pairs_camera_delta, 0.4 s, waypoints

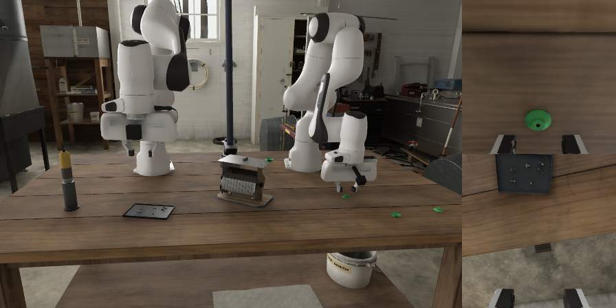R -243 -6 861, -1 96 27, 100 4 -8, 46. L 436 129 1192, -1 96 27, -100 1 -9, 43. Camera 473, 1 -96 -27

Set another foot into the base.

R: position x=+0 y=+0 z=+0 rotation rx=-0.1 ry=+0.0 rz=-0.1 | L: position x=+1 y=+19 z=+5 rotation rx=-0.3 ry=+0.0 rz=-0.1
